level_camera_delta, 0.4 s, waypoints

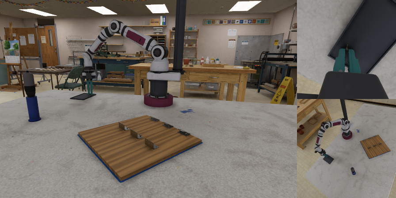R -389 278 1188, 2 100 -8, -97 0 -24, 5. Camera 295, 0 26 97, 100 -2 0

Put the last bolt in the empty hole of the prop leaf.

R500497500500500500501
